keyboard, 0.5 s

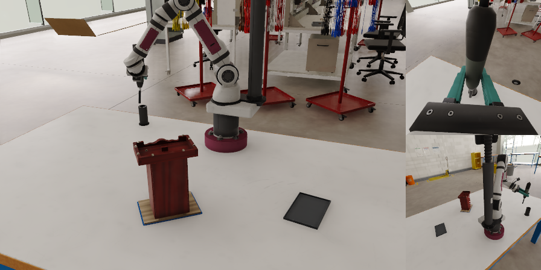R -272 417 1539, -8 45 89, 99 10 3, 31. Camera 649, -1 41 91, 100 2 0

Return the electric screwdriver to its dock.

> a12 f21 w46 i3 q11 l4 x31
